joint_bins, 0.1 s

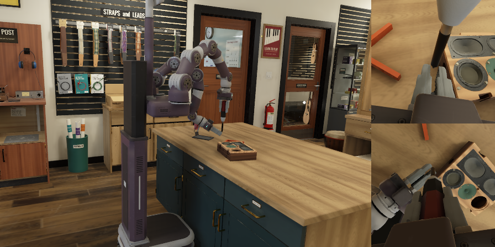R joints -22 30 23 84 2 43 -21, 465 -23 266, -2 2 -100, 66 -75 -3, 31. L joints -28 48 54 89 0 -71 0, 448 -14 108, 76 -40 -51, -46 -89 0, 11. Torso joints 796. Base. Camera -626 -1690 554, 43 88 -19, 90 -43 3

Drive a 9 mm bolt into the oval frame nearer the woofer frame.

130 128 128 128 127 128 129 0 129 126 128 131 127 129 131 29 128 128 128 128
